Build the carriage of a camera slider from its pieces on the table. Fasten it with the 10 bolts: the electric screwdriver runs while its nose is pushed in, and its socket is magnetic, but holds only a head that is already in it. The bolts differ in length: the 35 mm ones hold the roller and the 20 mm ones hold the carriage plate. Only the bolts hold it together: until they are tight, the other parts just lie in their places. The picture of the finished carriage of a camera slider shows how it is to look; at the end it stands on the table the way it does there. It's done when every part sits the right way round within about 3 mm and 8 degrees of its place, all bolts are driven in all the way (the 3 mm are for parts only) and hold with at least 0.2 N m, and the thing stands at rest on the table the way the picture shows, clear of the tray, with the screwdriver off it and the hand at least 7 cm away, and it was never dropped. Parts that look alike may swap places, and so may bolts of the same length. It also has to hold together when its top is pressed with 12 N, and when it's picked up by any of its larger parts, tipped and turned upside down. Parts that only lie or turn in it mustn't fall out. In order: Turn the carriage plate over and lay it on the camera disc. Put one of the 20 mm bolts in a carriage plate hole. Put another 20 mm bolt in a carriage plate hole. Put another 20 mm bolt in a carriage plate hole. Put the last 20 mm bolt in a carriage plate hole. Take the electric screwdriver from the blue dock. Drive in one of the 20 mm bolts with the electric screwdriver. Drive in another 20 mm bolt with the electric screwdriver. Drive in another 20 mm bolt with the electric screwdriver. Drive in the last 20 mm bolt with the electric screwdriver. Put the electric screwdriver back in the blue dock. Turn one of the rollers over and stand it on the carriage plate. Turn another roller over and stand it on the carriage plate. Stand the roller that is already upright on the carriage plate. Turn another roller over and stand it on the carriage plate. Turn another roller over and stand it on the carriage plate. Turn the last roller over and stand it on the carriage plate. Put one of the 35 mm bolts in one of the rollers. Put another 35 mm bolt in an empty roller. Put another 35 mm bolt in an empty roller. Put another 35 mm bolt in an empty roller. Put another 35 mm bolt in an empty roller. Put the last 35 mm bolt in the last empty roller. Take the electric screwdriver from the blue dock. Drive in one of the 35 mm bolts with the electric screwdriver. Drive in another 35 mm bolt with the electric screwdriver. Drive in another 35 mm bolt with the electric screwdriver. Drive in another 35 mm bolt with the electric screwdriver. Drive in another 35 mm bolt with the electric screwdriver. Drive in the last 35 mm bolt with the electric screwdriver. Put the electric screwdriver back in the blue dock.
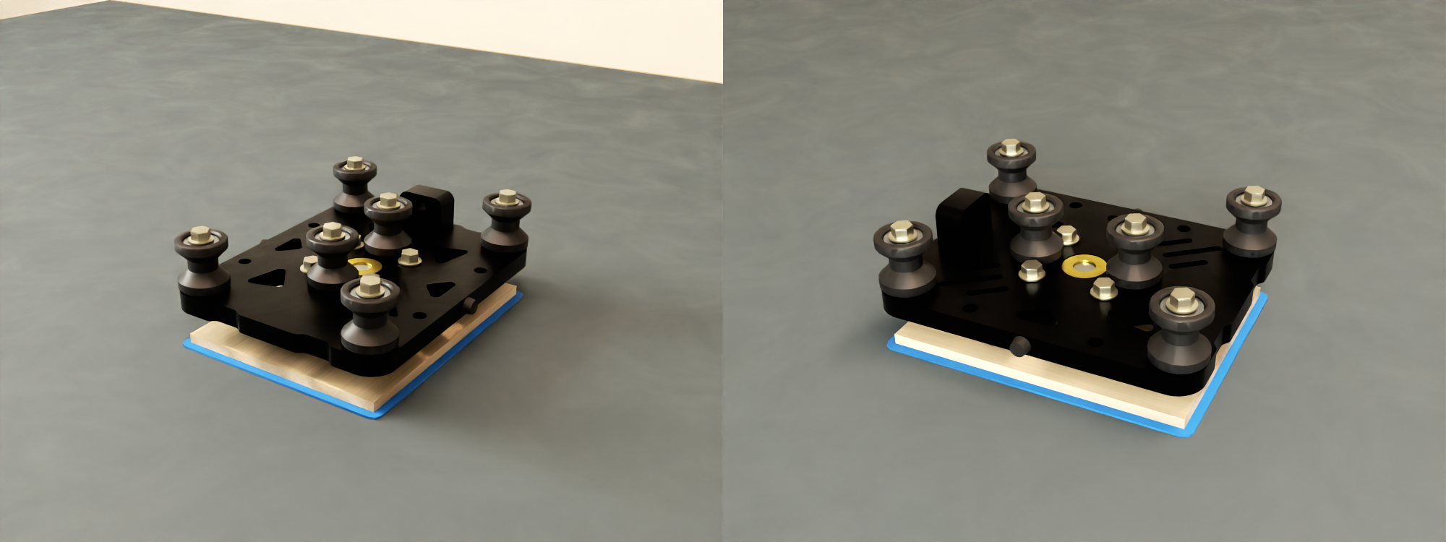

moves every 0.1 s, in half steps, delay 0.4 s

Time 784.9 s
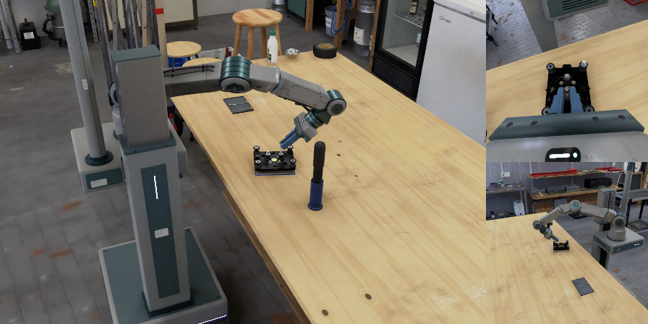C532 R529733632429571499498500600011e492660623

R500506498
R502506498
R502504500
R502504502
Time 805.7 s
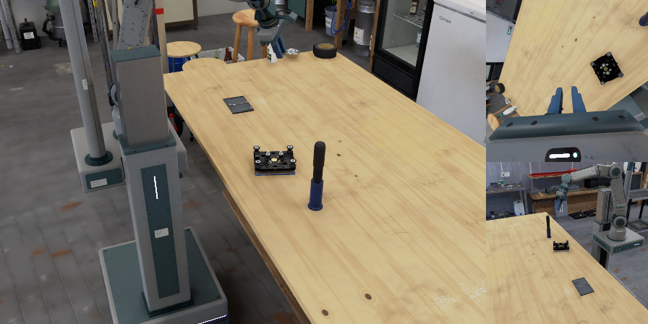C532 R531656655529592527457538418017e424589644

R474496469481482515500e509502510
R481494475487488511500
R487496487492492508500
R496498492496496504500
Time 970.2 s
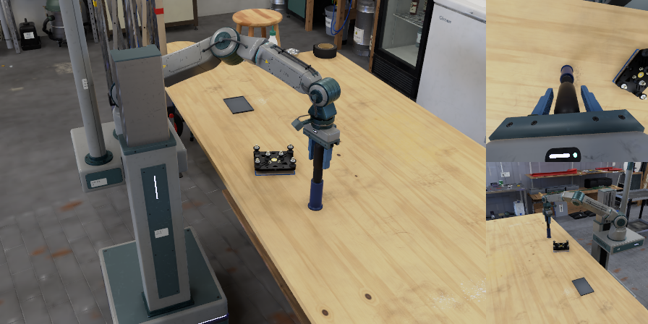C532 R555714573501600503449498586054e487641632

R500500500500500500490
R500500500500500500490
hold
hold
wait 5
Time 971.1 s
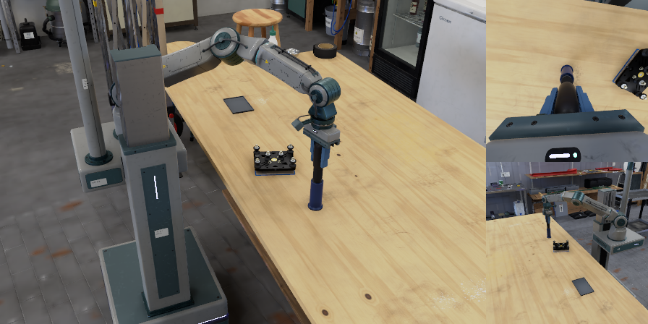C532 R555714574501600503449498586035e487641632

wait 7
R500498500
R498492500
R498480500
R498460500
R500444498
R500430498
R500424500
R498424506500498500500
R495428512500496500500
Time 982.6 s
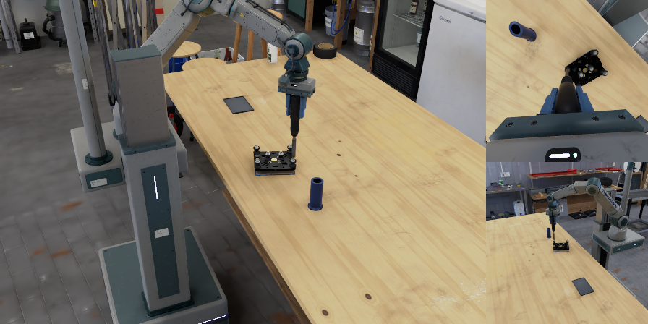C532 R542699622499600502413498549035e465612663

R500524502502498502500
R498524504
R498518502502500502500
R500516500
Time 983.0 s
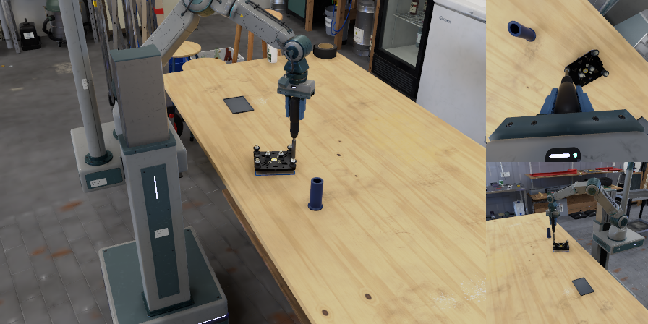C532 R541700622500600502413499549035e465612663

hold
hold
R500514500
hold
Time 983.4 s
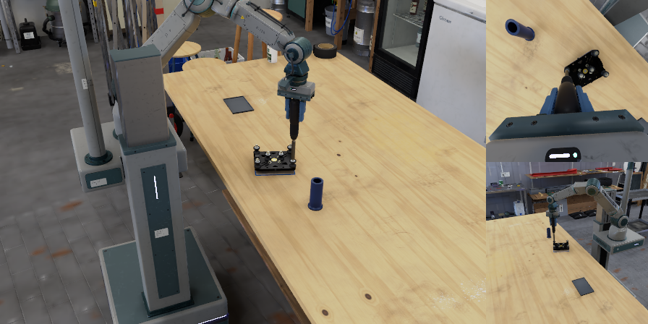C532 R541702622499600502412498548035e466613663

R498514500
hold
hold
R500514500
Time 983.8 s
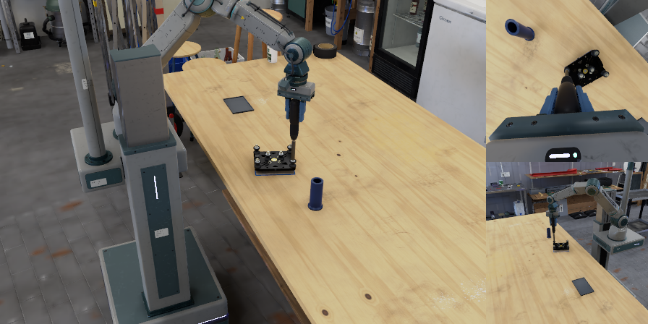C532 R541702622499600503412498548035e466613663

hold
R500514500
hold
hold
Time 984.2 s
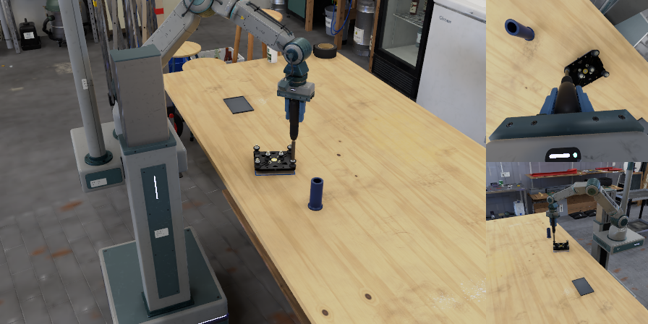C532 R541702622499600503412498548035e466613663

hold
hold
Re507512516
hold
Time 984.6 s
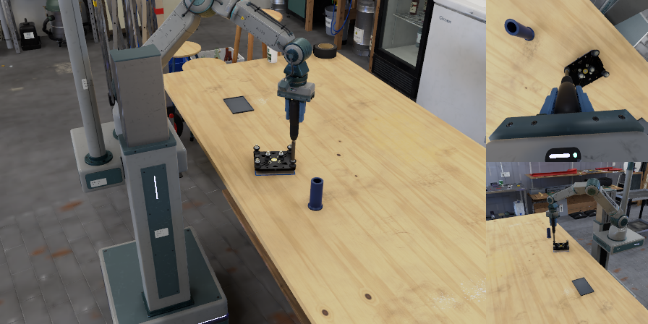C532 R541702622499600503412498548035e466613663

hold
hold
hold
R500512500
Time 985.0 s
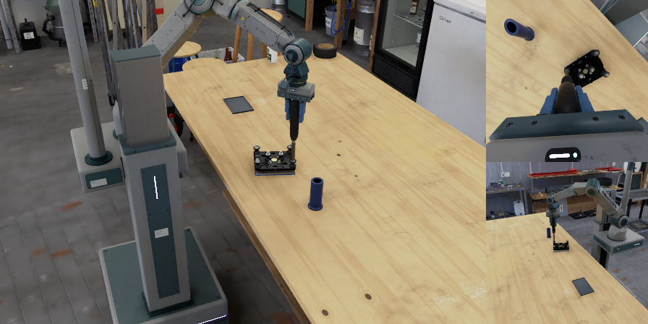C532 R541702622499600503412498548035e467613664

R500514500
hold
R498514500
hold
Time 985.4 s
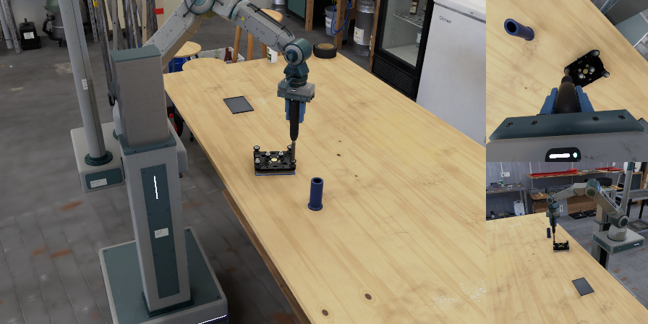C532 R541703622499600503412498548035e467614665

R500516500
hold
hold
hold
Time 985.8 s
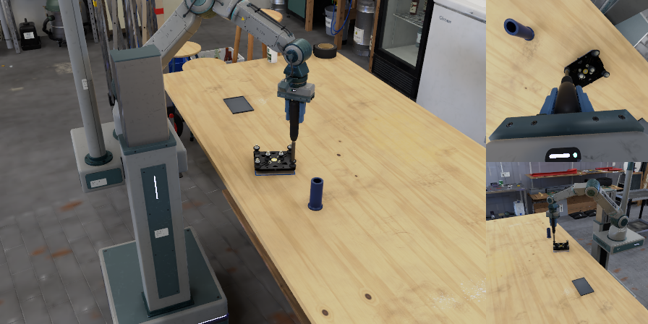C532 R541703622499600503412498548035e467614665

hold
hold
hold
R498516500
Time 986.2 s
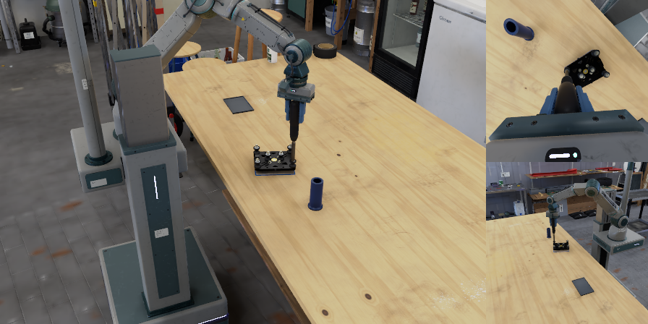C532 R541703622499600503412498548035e467614665

hold
hold
R500514502
hold
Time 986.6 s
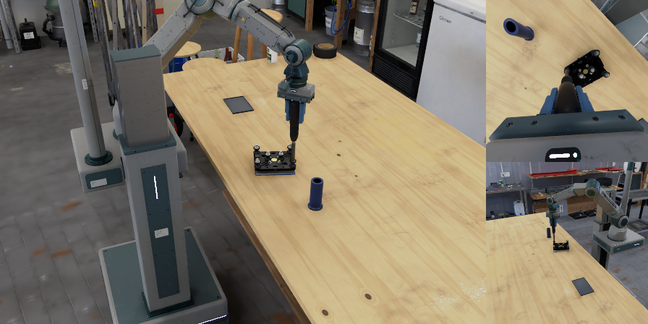C532 R541703622499600503412498548035e467614665

R500516502
hold
hold
hold
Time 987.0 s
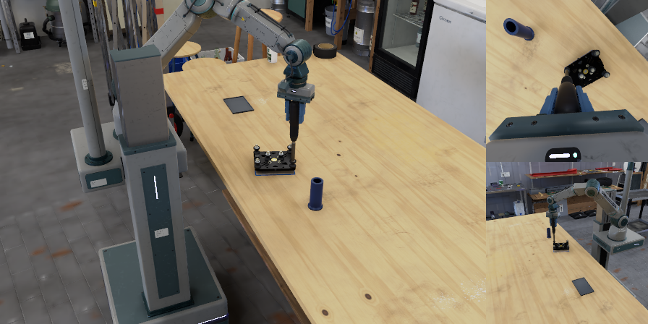C532 R541703622499600503412498548035e467614665

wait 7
R500512500
R500508500
R500498500
R498484500
R498478504
R498472508
R497474522
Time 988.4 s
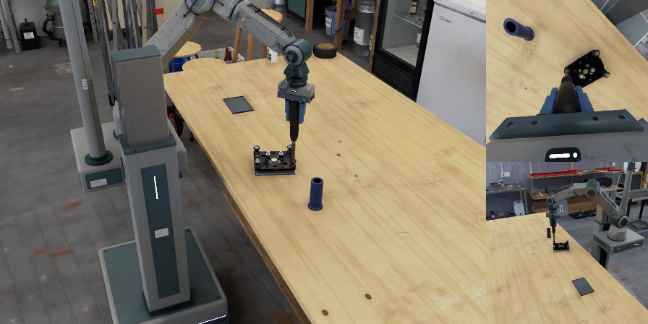C532 R541703622499600503412498548035e467614665

R498484540
R499492558
R500496566
R500498566
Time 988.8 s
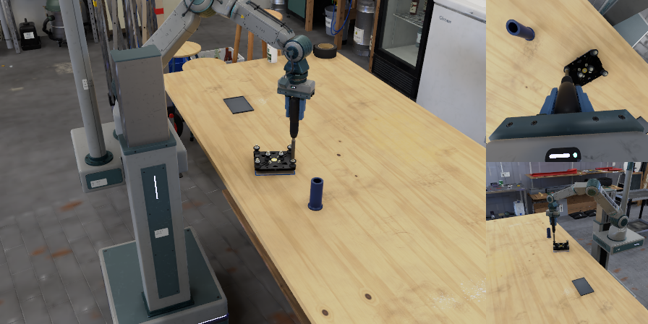C532 R541699623499600503412498548035e465613665

R498500564
R499502552
R500502534
R501502516
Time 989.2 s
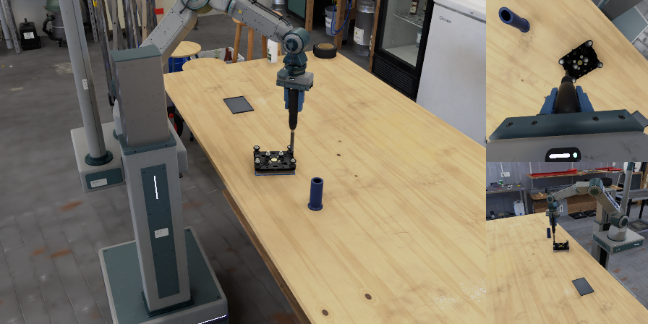C532 R541697634499600503412498548035e462611670

hold
hold
hold
hold
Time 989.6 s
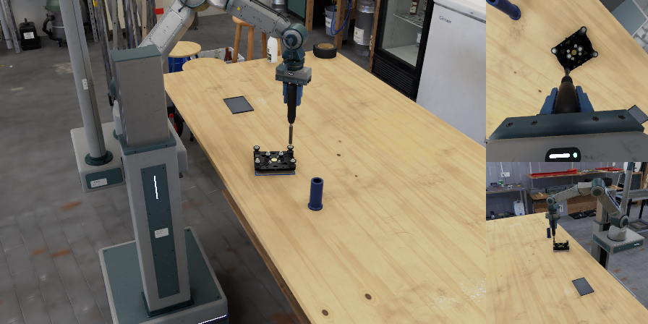C532 R541698644499600503412498548035e460611675

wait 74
R500500500
R502504500
R502508500
R500510500
R498512500
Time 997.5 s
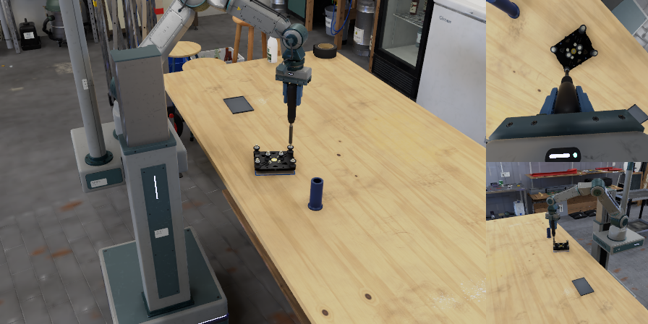C532 R541698645499600503412498548035e460611675

R498518500
R500522500
R500522498
R498520500
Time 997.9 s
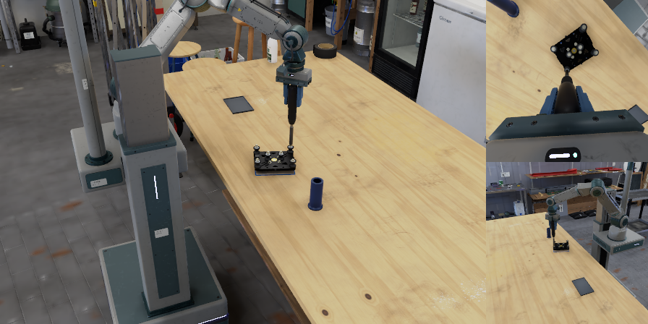C532 R541700645499600503412498548035e461612675

hold
hold
hold
R500514500
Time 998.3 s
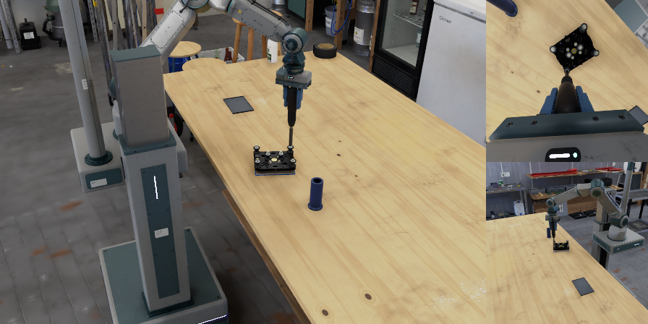C532 R541702645499600503412498548035e461613675

R498514500
hold
hold
hold
